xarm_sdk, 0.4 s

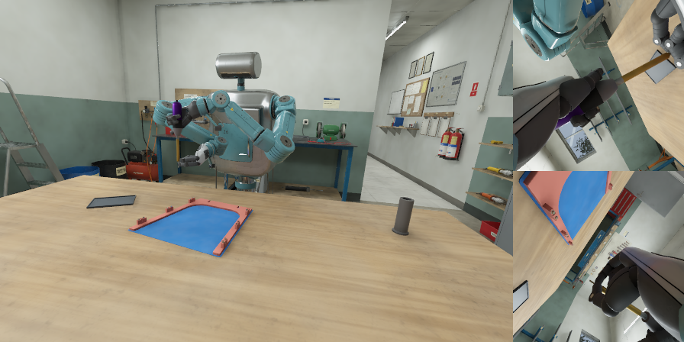R 515 -45 155, 69 -69 -19, 71 71 0, 0, tips 18 40 106, 19 52 108, 6 45 63. L 561 -54 303, 89 -28 -36, 31 95 4, 0, tips 65 -96 79, 21 -32 77, 5 -28 63. Base. Camera 1191 588 353, -89 -39 -24, -41 91 4
right.set_servo_cartesian([515.4, -45.2, 154.8, -178.7, 78.8, 136.3])
right.set_gripper_position(0)
right.move_thumb(17.8, 39.7, 106.1)
right.move_index(19.1, 52.3, 107.7)
right.move_middle(6.4, 44.6, 63.2)
left.set_servo_cartesian([560.9, -54.3, 303.5, 174.3, 68.6, 156.7])
left.set_gripper_position(0)
left.move_thumb(65.0, -95.6, 79.1)
left.move_index(20.8, -31.6, 76.9)
left.move_middle(5.3, -27.8, 63.5)
base.move(0.0, 0.0, 0.0)

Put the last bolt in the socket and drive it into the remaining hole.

right.set_servo_cartesian([515.2, -45.2, 154.9, -178.8, 78.8, 136.3])
right.move_thumb(18.1, 43.8, 104.2)
right.move_index(20.5, 46.2, 103.5)
right.move_middle(6.4, 44.8, 63.8)
left.set_servo_cartesian([562.2, -48.7, 301.9, 173.8, 68.3, 162.6])
left.move_thumb(64.1, -95.4, 80.0)
left.move_index(21.8, -31.9, 69.4)
left.move_middle(4.7, -32.7, 57.7)
base.move(-0.1, 0.3, 0.0)
